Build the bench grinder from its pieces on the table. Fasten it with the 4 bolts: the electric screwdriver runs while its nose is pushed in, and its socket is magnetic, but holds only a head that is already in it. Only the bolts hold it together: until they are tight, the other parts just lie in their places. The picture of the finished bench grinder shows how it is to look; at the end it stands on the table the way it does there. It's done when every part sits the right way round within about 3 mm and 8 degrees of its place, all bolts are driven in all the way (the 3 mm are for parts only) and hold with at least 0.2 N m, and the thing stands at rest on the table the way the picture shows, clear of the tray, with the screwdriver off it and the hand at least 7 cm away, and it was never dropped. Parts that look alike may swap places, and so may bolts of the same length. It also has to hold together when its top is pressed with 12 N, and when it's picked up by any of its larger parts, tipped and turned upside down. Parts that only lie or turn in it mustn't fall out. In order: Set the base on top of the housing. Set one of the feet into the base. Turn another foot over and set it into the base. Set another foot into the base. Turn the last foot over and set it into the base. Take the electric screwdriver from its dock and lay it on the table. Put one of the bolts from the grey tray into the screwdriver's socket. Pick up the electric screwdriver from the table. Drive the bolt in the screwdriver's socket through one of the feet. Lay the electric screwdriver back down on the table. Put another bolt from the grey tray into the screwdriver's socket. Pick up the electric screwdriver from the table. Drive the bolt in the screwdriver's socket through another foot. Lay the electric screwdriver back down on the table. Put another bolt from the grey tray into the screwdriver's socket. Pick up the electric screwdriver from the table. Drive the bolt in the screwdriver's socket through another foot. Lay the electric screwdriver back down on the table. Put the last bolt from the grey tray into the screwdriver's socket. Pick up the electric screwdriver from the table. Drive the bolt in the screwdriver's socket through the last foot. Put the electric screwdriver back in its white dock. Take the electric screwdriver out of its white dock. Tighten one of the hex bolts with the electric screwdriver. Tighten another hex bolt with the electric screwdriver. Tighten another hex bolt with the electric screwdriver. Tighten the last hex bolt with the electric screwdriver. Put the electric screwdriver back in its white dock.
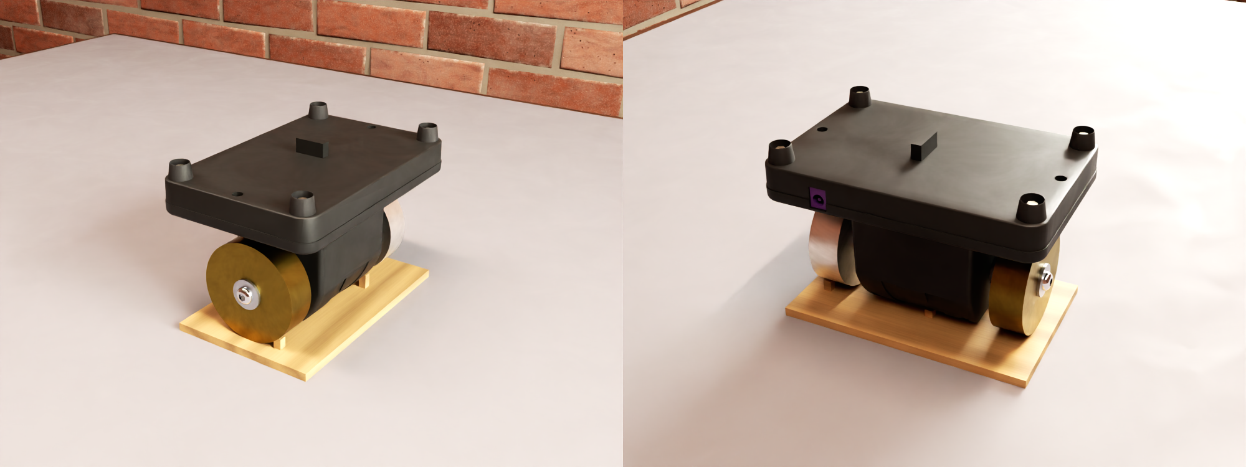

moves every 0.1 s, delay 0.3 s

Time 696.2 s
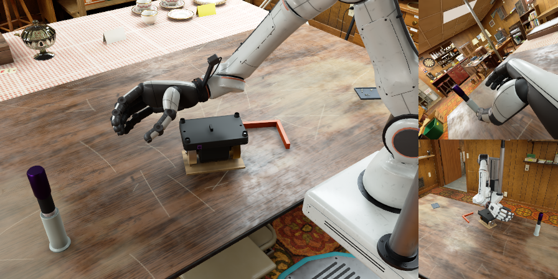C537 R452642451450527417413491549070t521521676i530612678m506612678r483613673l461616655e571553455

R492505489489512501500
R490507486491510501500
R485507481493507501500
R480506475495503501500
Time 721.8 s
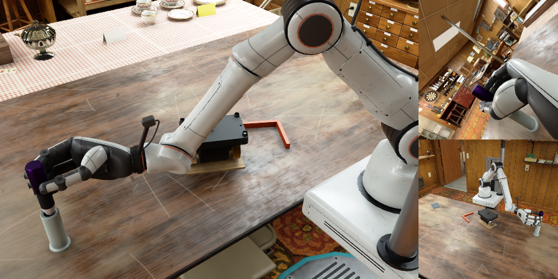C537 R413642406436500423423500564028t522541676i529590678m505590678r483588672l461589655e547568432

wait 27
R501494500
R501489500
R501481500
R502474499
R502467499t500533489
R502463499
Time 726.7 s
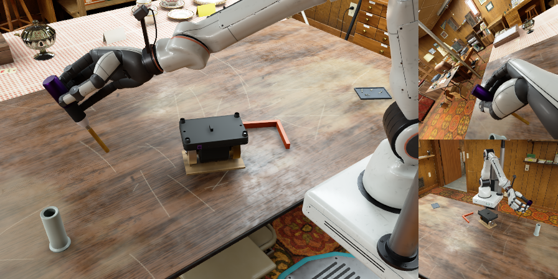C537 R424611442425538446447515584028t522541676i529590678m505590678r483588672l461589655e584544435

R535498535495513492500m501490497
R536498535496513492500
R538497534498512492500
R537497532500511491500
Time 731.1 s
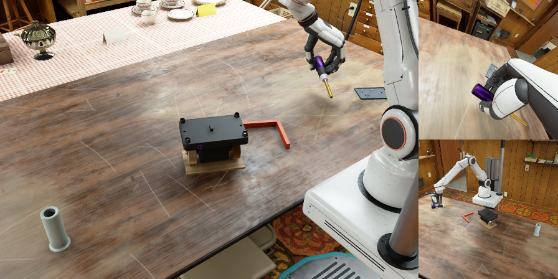C537 R602667583499600507600501503027t522541676i529590677m505590678r483587673l461589655e596557482

R510521508501502500500
R504517504
R501512501
R500507499
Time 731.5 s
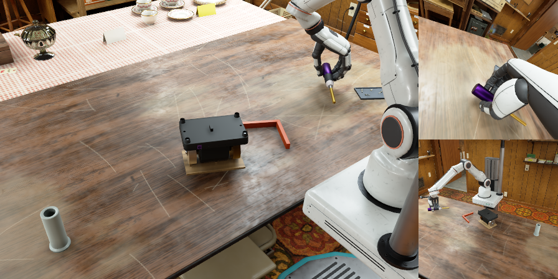C537 R611679592500600506600500495027t522541676i529590677m505590678r482587673l461589655e598568495

R500502498
hold
Rm501490495
hold
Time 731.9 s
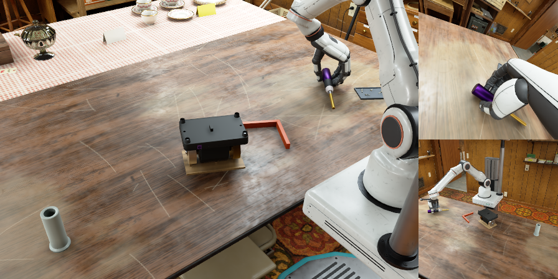C537 R612683592500600506600500495027t522541676i529590677m505590678r482587673l461589655e598570496

hold
Rm501490496
hold
hold
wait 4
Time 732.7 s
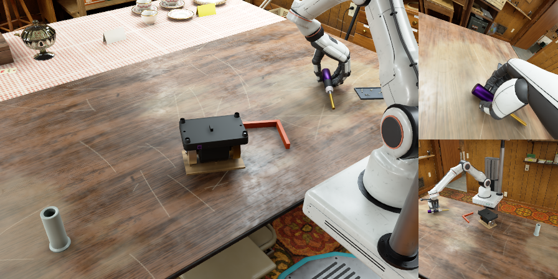C537 R612683592500600507600500495027t522541676i529590677m506590678r482587673l461589655e598570496

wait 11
Rt502532489
hold
hold
Rt501532489
hold
hold
hold
hold
hold
R500500500498500500500
R500501501496500500500
R500503502495500500500
R500503502495500501500
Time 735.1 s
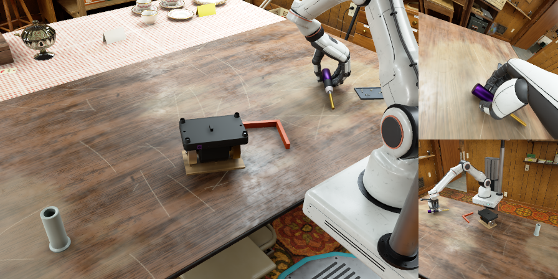C537 R612683592500600506600500495027t522541676i529590677m506590678r482587672l461589655e598570497

R500503500
R500502499
R500502499
R500501500
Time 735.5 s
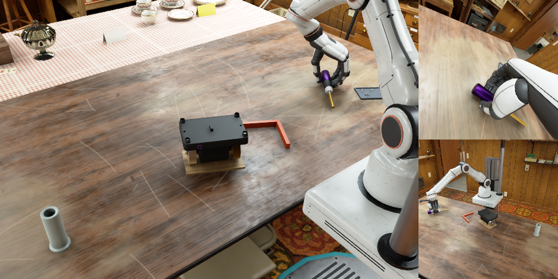C537 R612685593500600500600500495027t522541676i529590677m506590678r482587672l461589655e598574499

R500498499
hold
hold
hold
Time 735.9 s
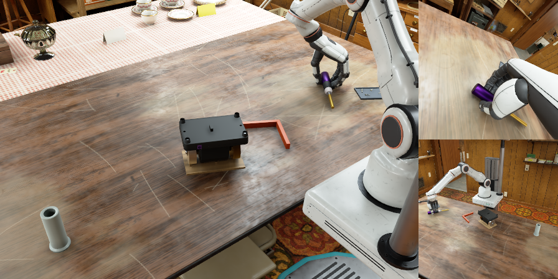C537 R611686593500600499600500495027t522541676i529590677m506590678r482587672l461589655e598575500

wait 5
R500499499t500518495i500490497m500494498r500497499
Rt500502500i500499500m500499500r500499500
Rt500499500i500501500m500501500r500501500l500501500
Rt500499500i500501500m500502500r500502500l500502500
Rt500499500i500502500m500502500r500503500l500503500
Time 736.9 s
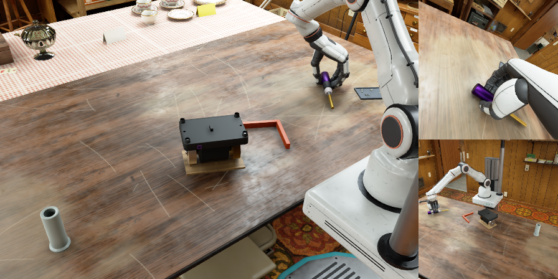C537 R611686593500600499600500495028t522541676i530590677m505590678r482587672l461589655e598574500

Rt500498500i500502500m500503500r500503500l500503500
Rt500493500i500509500m500508500r500511500l500511500
Rt499491500i500510501m500510500r500513500l500514500
Rt499494500l500512500
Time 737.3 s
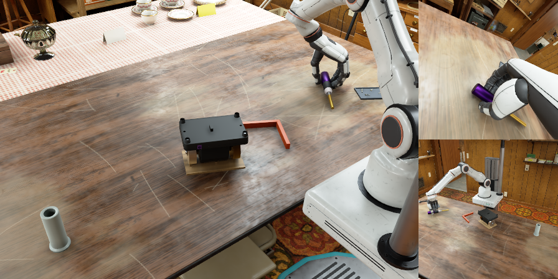C537 R611686593500600499600500495033t522538677i530593678m505593678r482590673l461591655e598575500

Rr500505500
hold
hold
hold
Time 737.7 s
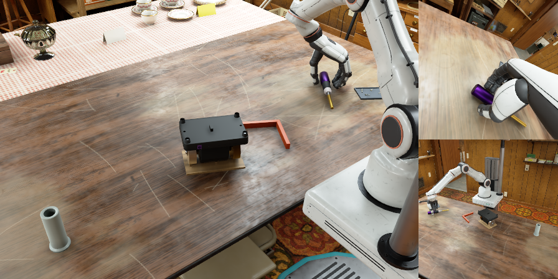C537 R611686593500600499600500495051t521530677i530603678m505602678r482602673l461605655e598575500

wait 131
R501497500
R501493500
R500487499
R500482499
R500480499
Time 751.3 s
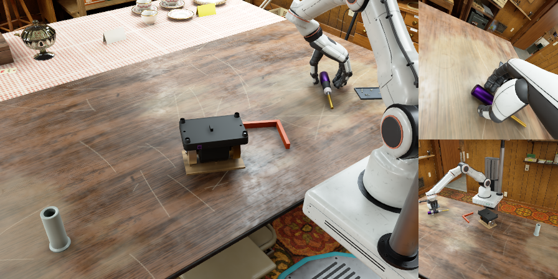C537 R612686593500600499600500495052t521530677i530603679m505603678r482604673l461607655e598574500

R500479499
R500482499
R500488499
R500493500
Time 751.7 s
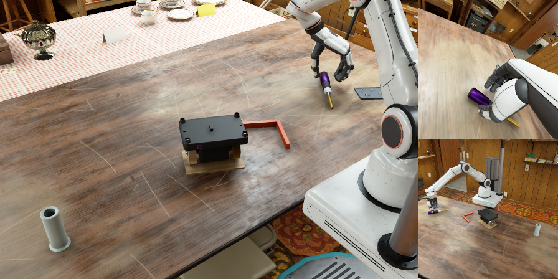C537 R612677593499600499600501495052t521530677i530603679m505603678r482604673l461607655e598571497

hold
hold
hold
hold
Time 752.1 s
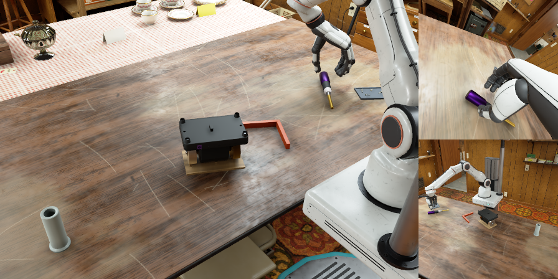C537 R611674593499600499600501495052t521530677i530603679m505603678r482604673l461607655e598570497

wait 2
Rt500499500i500502500m500499499
Rt500490502i499514502m501487492r500492497l501498500
Rt500474502i496529502m502465467r501473481l504479494
Rt501467500i493537498m502465447r503457454l509455473
Rt500468497i493525496m502478445r503464435l508455448
Rt500480496i496515496m501493469r502485448l502476445
Rm501499485r501499473
